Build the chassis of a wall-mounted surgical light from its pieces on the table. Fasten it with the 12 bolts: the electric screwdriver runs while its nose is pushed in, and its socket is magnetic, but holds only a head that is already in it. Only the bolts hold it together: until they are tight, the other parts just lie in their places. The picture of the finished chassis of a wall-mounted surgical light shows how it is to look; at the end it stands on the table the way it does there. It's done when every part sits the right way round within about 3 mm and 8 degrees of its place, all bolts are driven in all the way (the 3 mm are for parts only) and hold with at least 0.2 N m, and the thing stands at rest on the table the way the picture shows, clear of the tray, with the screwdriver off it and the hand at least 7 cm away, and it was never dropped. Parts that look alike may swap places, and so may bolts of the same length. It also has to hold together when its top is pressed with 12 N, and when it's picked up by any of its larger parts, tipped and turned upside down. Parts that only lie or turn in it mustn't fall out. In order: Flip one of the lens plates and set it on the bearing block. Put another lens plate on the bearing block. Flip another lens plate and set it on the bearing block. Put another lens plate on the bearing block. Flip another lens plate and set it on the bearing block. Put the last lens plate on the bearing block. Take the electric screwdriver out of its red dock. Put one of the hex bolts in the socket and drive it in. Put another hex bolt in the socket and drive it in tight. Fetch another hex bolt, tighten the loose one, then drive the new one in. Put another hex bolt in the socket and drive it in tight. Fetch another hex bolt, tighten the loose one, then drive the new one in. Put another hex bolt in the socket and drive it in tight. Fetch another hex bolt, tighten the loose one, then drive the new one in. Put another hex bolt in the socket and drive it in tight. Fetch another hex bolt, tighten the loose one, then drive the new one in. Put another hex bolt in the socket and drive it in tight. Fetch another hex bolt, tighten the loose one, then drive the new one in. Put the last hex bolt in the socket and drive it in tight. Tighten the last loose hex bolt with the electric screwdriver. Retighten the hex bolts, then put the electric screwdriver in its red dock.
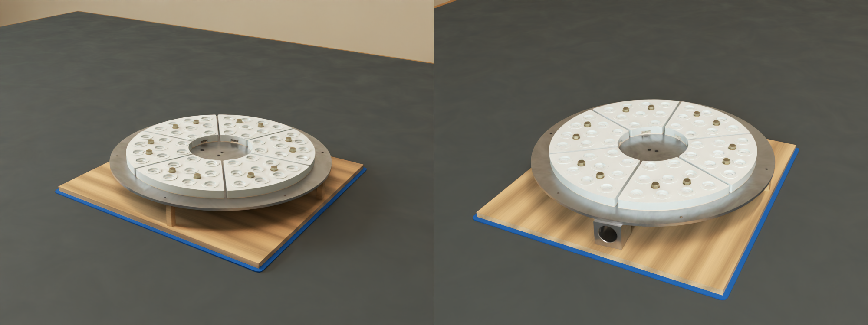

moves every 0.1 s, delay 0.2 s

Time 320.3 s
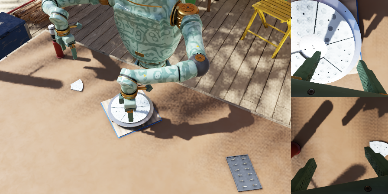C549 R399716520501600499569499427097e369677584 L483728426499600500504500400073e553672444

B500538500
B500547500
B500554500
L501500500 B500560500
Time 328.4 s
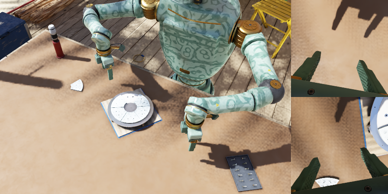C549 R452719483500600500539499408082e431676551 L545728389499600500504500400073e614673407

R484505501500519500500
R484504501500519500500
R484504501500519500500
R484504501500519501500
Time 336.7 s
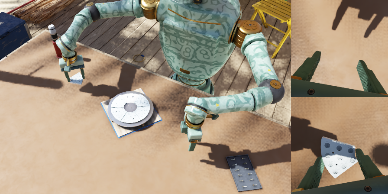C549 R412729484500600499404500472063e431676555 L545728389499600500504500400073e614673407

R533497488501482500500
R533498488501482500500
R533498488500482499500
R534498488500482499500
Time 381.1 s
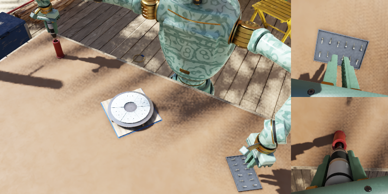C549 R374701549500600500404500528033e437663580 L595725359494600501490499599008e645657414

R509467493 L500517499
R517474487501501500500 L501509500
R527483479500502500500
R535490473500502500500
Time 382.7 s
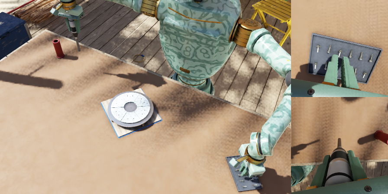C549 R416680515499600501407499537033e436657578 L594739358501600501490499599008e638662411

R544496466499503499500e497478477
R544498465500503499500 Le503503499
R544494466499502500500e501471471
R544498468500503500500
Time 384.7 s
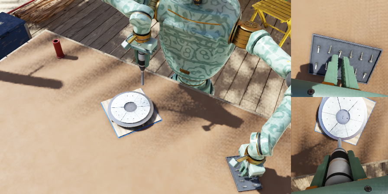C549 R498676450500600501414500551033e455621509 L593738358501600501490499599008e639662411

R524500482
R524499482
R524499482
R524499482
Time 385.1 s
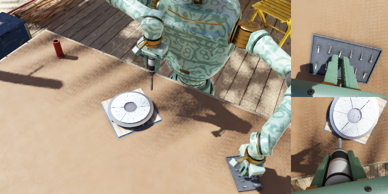C549 R508677442500600501414500551033e464620500 L593738358501600501490499599008e639662411

R525500482
R524500483
R522499485
R519498487
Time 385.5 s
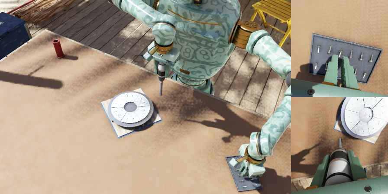C549 R517677434500600501414500551033e473621492 L593738358501600501490499599008e639662411

R513499490
R508499494
hold
R501498500
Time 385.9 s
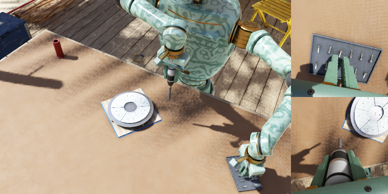C549 R525677428500600500414500551033e482622487 L593738358501600501490499599008e639662411

hold
hold
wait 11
L500501501
L500504501500501500500
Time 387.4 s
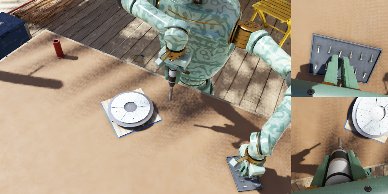C549 R526677427501600500414500551033e482622486 L593738358501600501490499599008e639662411

L500505501
L500505500499502500500
L501505501
L501505501500501499500
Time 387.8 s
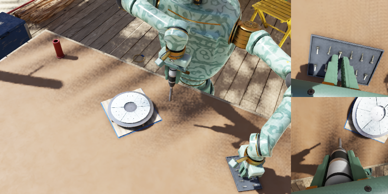C549 R526677427501600500414500551033e482622486 L593740358501600501491499600008e639663411

L500505500
L500505500
L500505501
L500504501
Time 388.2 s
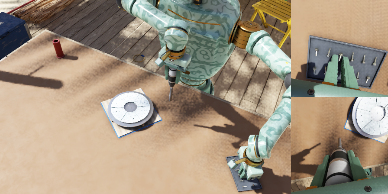C549 R526677427501600500414500551033e482622486 L593743358502600501492499600008e638664411

L500499501
hold
hold
hold
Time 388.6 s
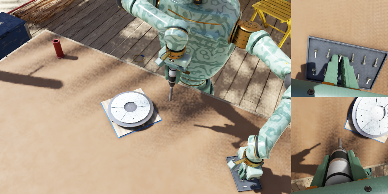C549 R526677427501600500414500551033e482622486 L593743358501600501492499600008e638665411

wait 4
L500499500500500500497
hold
hold
L501500501
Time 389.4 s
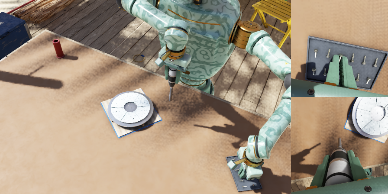C549 R526677427501600500414500551033e482622486 L593743358501600501492499600002e638665411

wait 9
L500498500
L500495501
L498490502500501501500
L496485505500501503500
L491482509501502506500
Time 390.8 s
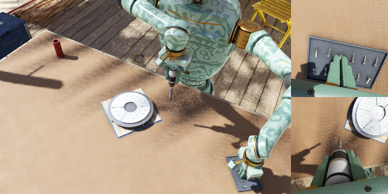C549 R526677427501600500414500551033e482622486 L594743358502600501492499600002e638664411

L486484515502503509500
L480487521504504513500
L476489527505505516500
L473491529505505518500
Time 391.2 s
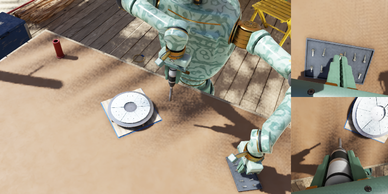C549 R526677427501600500414500551033e482622486 L590737361494600502496497600002e642662412

L472492530505505518500
L472492531505506518500
L472491531505506518500
L473490531505506519500
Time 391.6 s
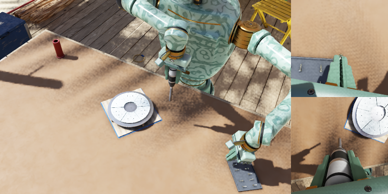C549 R526677427501600500414500551033e482622486 L579733373471595511504490599002e649664416

L473490530505505519500
L474491530505505519500
L473491530504505519500
L473490530503504519500
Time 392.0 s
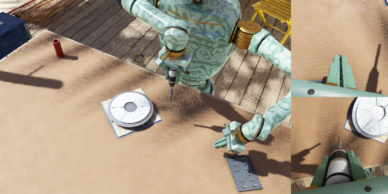C549 R526677427501600500414500551033e482622486 L568729386449584520515486598002e654668418

L473489529503504519500e505506504
L473489529502503519500
L473489529502503520500
L475490529502503520500
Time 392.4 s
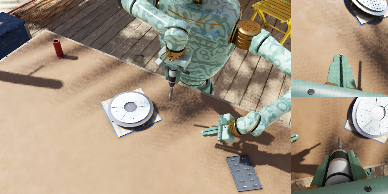C549 R526677427501600500414500551033e482622486 L558725398431567528526486596002e656671420

L475489529502502520500
L475489529502502520500
L475488530502502520500
L475488529502503519500
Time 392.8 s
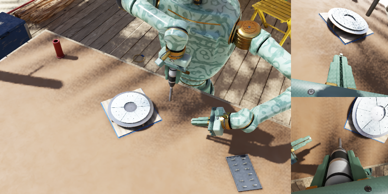C549 R526677427501600500414500551033e482622486 L547720410417545533533491594002e657676421

L474490529502502518500
L473492527501502516500
L474494522501501512500
L478495516501501508500e484516496
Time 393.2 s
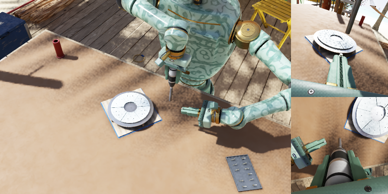C549 R526677427501600500414500551033e482622486 L537716422409520537538497593002e654685422

L483498511
L489499506
hold
hold
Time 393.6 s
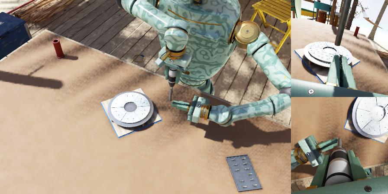C549 R526677427500600500414500551033e482623486 L528714430408508539539501592002e647693421

hold
L500500501
hold
hold
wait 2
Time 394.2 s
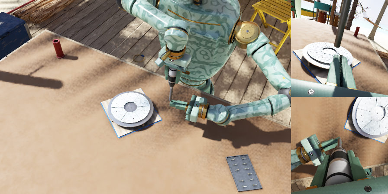C549 R526677427501600500414500551033e482623486 L526714430408508539539501592002e646693420

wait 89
R501499502
R501500504e496503499
R502502506
R502504507e494505499
R502505506
R502505504
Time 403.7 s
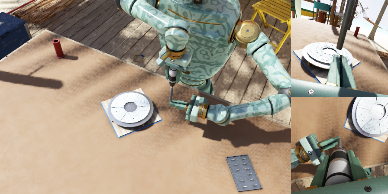C549 R527678429500600500414500551033e481623486 L526714430408508539539501592002e646693421

R502505502
R501505501
R500505501
R499505501
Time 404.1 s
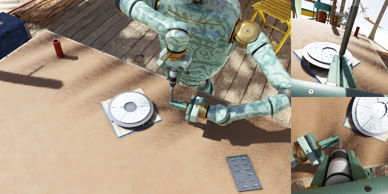C549 R527681430501600500414501551033e480625486 L526714430408508539539501592002e646693420

R500504501
L500497501500500501496
hold
hold
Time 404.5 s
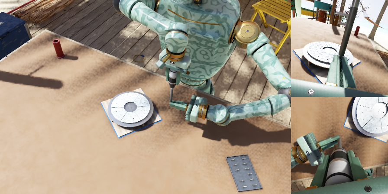C549 R527682430501600500414501551033e479625486 L526714430408509539539501592003e646693420

hold
hold
R500500501
R500498501
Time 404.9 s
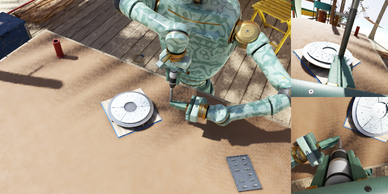C549 R527682430501600500414500551033e479626486 L526714430408509539539501592000e646693420

R500498501
hold
hold
hold
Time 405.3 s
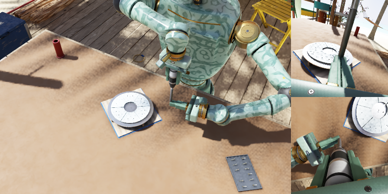C549 R527681430501600500414501551033e479625486 L526714430408508539539501592000e646693420

hold
hold
hold
hold
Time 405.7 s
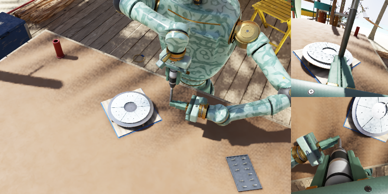C549 R527681430501600500414501551033e479625486 L526714430408508539539501592000e646693420

hold
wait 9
L500499500500500500514
L500499500500500500509
L501499501500500500497
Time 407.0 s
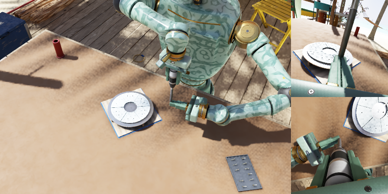C549 R527681430501600500414501551033e479625486 L526714430408508539539501592001e646693420

L501500500500500500497
L502499500
L505499499
L511499496
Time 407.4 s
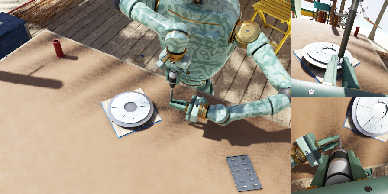C549 R527682430500600500414500551033e479625486 L526714430408508539539501592010e646693420

L518499492500500499500
R494499501 L525501487500499495500
R492499500 L528503483499499491505
R482501501 L528505478499498487500
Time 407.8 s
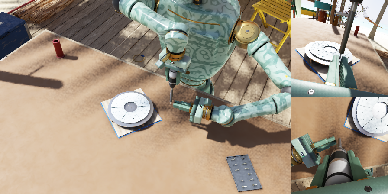C549 R527682430501600500414501551033e479626486 L532714427408510539539500592004e650692421

R469504500 L528507475499498484500
R458506499 L528509473499498482500
R450508499 L529510472499497480500
R446508499 L529510473498497480500
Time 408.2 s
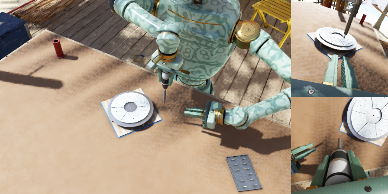C549 R517683430501600500414501551033e474627488 L543716418411528536536495593009e657682423

R445507499 L530509473498497480500
R446507498 L530509472499498480500
R446507498 L530509472499498480500
R448508498 L530509472498497481500
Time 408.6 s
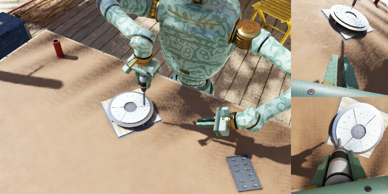C549 R495687430501600500414501551033e461632494 L555721406421553531529488595009e660674424

R452509498 L530509473497496481500e497489497
R462510499 L531508472497496481500
R474511500 L531507471496496481500
R485512500 L532508471496495481500
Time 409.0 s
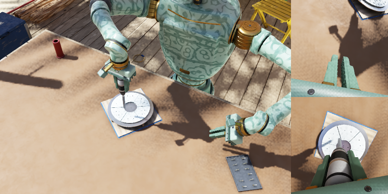C549 R474691429501600500414501551033e453638499 L568725393437573525520484597009e660670423

R494509500 L532508471496494481500
R500507501 L532507471495494481500
R501504501 L531506472495495481500
R501502501 L531506472495495481500
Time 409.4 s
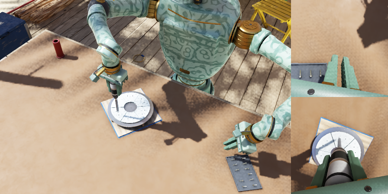C549 R468696429500600500414500551033e450642500 L581728380457589517508485599009e658667421

L531507472495495481500
R501500501 L531507473495495482500e487493491
L529508474495495483500
L525508478496496485500
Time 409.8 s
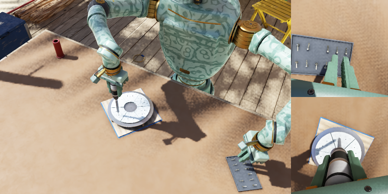C549 R468698429500600500414500551033e450643500 L594731368481598507497492600009e654665419

L518510484497497489500
L511511491498498493500
L504510496
L501506499
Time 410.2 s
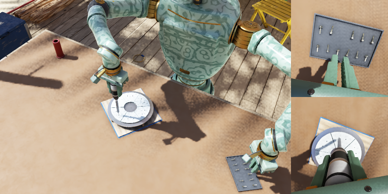C549 R468698429500600500414500551033e450643500 L603735359499600502490498599009e649664416

L500502501
hold
hold
hold
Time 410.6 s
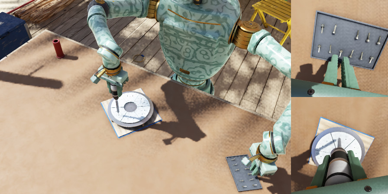C549 R468698429500600500414500551033e450643500 L604738359501600501489499599009e647665415

hold
hold
hold
hold
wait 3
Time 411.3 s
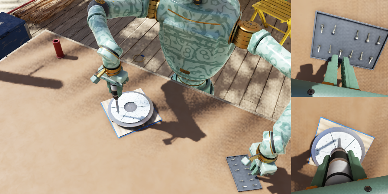C549 R468698429500600500414500551033e450643500 L604738359500600501490499599009e647665415

hold
hold
hold
hold
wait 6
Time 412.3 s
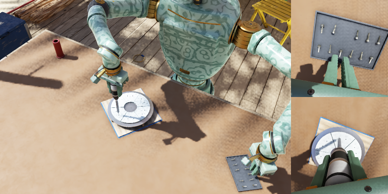C549 R468698429500600500414500551033e450643500 L604738359500600501490499599009e647665415

hold
hold
hold
hold
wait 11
